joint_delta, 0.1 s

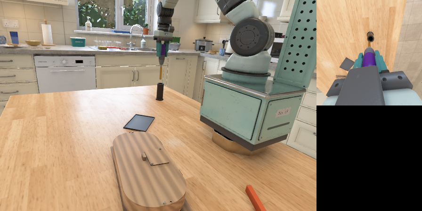R joints 68 35 -23 96 16 52 -14, 50 -535 267, 0 0 -100, -99 -10 0, 34. Camera 606 414 370, -47 -81 -35, -87 48 7

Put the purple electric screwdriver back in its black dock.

R508510499497508488503466
